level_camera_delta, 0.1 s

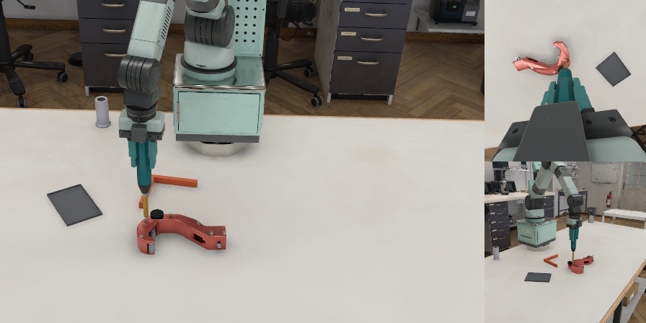R -184 864 1268, 0 100 0, -100 1 5, 32. Camera 1091, 3 56 83, 100 -5 0

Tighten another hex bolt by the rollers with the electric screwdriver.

R500500500500500500468
